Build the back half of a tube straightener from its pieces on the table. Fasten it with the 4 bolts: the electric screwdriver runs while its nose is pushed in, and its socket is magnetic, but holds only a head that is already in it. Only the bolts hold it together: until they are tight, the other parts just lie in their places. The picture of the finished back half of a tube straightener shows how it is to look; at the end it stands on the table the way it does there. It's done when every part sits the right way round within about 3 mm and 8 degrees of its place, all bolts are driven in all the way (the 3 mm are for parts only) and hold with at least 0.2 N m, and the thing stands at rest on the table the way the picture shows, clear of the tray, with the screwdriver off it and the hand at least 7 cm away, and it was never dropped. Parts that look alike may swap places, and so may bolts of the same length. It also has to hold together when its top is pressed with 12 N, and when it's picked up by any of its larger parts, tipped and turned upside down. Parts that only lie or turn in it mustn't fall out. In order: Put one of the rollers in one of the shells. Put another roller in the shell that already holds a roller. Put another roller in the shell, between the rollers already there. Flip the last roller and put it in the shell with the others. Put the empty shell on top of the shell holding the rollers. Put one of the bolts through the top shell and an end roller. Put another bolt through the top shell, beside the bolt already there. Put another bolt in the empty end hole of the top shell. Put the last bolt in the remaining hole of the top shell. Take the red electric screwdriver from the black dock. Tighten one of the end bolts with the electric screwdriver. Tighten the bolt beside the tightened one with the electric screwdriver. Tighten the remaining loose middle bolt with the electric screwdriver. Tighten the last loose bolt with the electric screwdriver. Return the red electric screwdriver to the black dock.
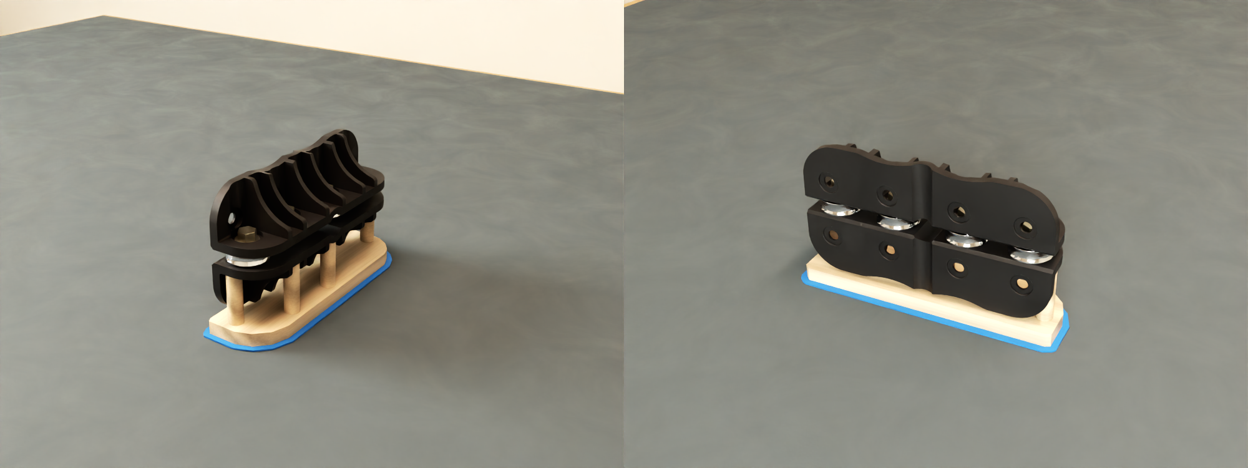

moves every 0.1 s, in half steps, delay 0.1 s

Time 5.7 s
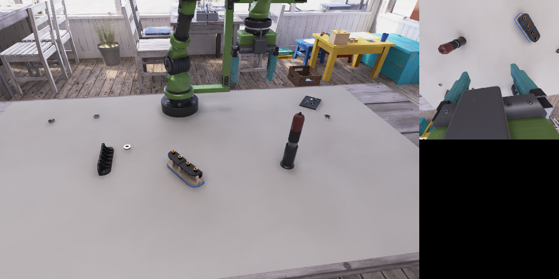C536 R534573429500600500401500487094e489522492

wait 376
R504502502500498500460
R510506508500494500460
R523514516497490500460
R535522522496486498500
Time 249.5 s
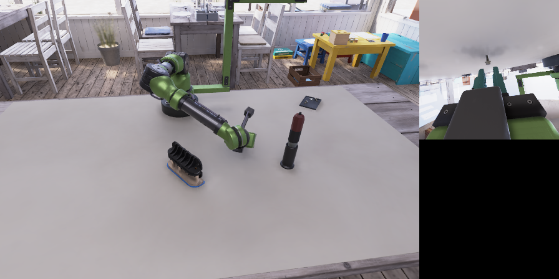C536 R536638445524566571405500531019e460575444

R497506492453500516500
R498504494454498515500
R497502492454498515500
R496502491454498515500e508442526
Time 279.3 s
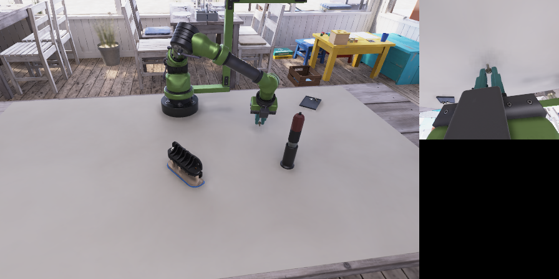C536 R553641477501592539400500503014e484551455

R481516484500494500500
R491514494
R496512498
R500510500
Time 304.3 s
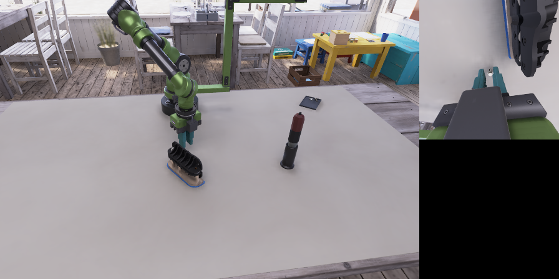C536 R483639439495600507421501439020e436538476

R500514500498498501500
R500512500
R498508501500500500500
R498506501
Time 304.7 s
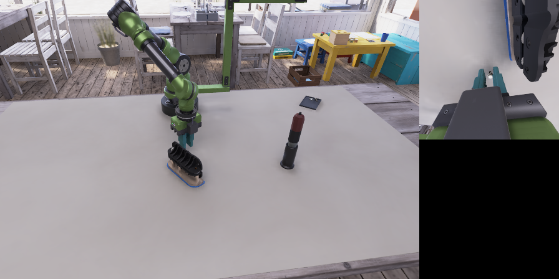C536 R483642439495600507421500438020e436539475

R500506500
hold
hold
hold
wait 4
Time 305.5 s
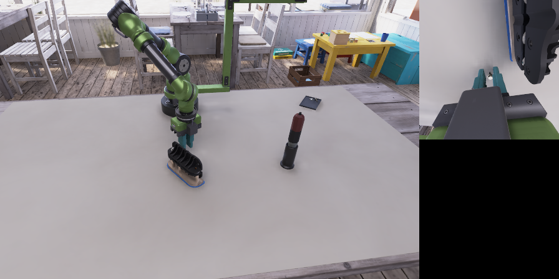C536 R483642439495600507421500438020e436540474

R500500500500500500481
hold
hold
hold
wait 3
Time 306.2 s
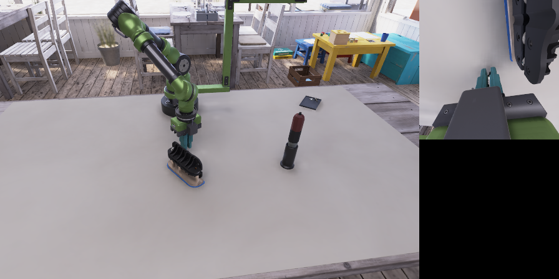C536 R483642439495600507421500438009e436540474

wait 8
R500496500
R499486498
R498470497501506502500
R496454491504516502500
R493438483507526503500e503482522
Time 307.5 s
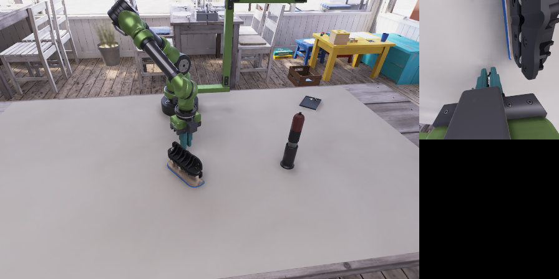C536 R483639439495600507420500440009e437538476

R490424475508540504500
R488422469511554505500
R488428462515566504500
R486446456517574503500e510508479
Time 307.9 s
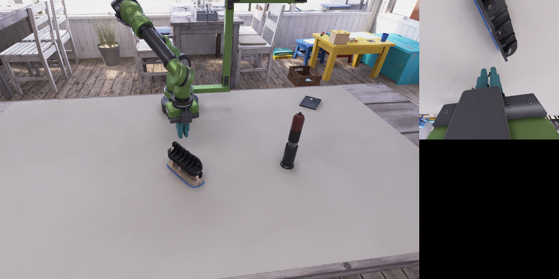C536 R481624434495599514407501464009e439534480

R487470450517578500500
R488490448517580500500
R487498446518578497500
R488500448515574494500e485536469
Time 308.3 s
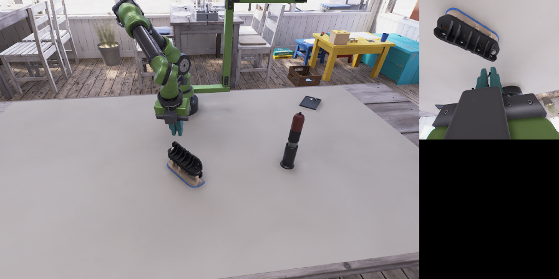C536 R478616422509596528404501527009e441539472

R488500452513566494500
R491504460510556493500
R494514470507544495500
R496526481503530498500
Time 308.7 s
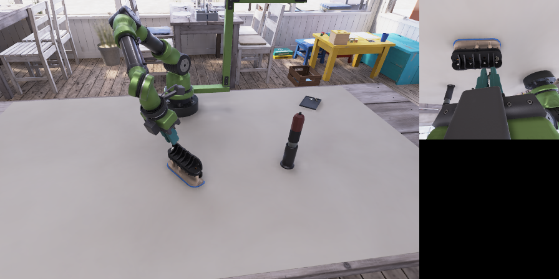C536 R476616413525592529423500564009e438544468

R499538491
R500540497e486520490
R501534502499500498500
R501524502
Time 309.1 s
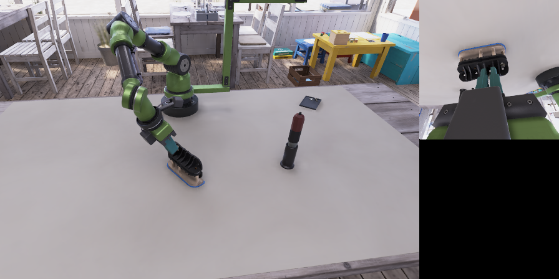C536 R475623411530591527433500574009e436548466

R501512502500500500500
hold
hold
hold
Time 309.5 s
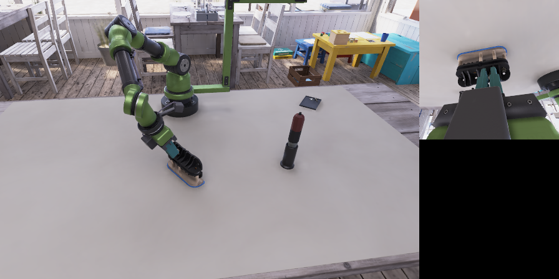C536 R475627411530591527433500574009e435549465

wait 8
R501504502
R504508502
R505510504498500501500
R505508504
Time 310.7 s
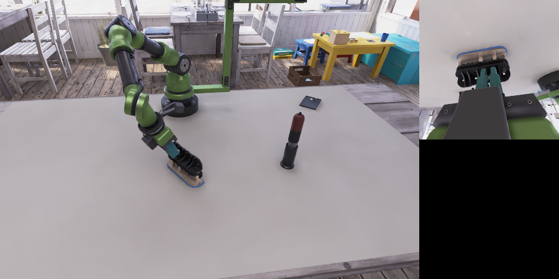C536 R476627411530591527433500574009e435549465

hold
hold
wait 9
R500502500
R500502500497502500500
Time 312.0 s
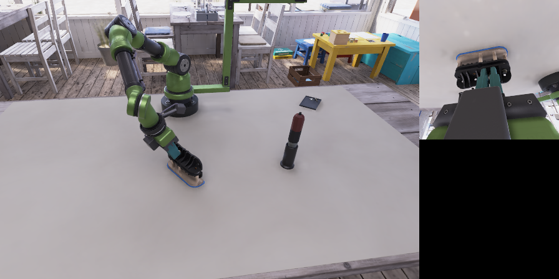C536 R476628412530592526433501574009e435549465

R500506500
R499506498
R500506500
hold
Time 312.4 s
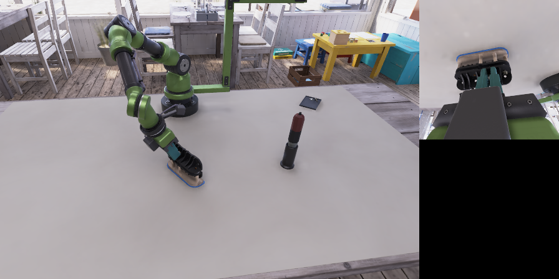C536 R476630412530592525434502575009e434549466

hold
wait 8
R500502500500500500514
R500502500500500500504
hold
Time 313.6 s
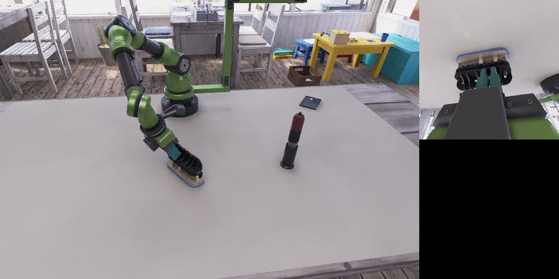C536 R476630412530592525434502575009e434549466

hold
hold
hold
hold
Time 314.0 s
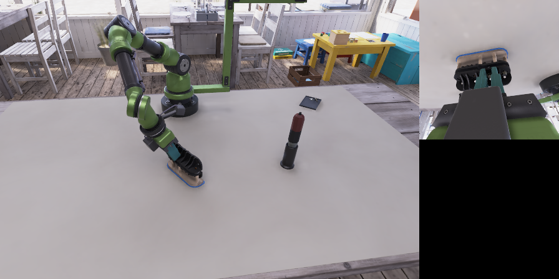C536 R476630412530592525433501575013e434549466

hold
hold
hold
hold
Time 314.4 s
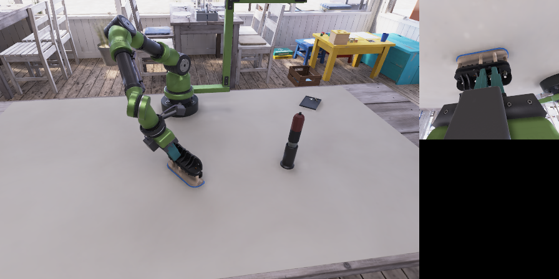C536 R476630412530592525434502575013e434549466

hold
hold
hold
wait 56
R499492498
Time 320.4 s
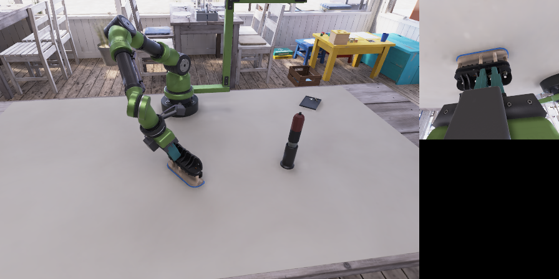C536 R476630412530592525434502575013e434549466

R495480496
R498470497498498501500
R507466503497494502500
R523468518495486503500
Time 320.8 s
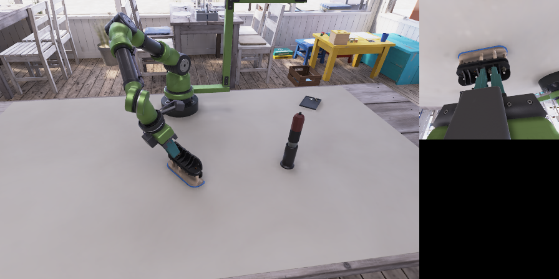C536 R476625411530592524433502574013e435548467

R540474536493478505516
R556480549489470505500e520464525
R567482558487466506500
R571480560487464509500
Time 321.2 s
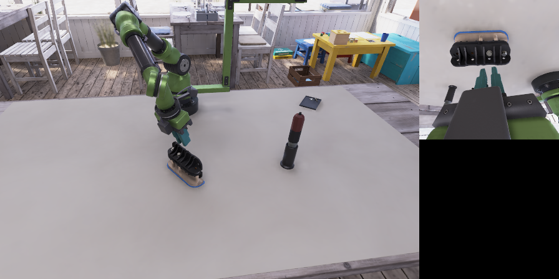C536 R486620420522595523420504560013e439541471

R574478561487462509500e536462526
R575480562486462508500
R573482563485462506500
R575484562485462503500
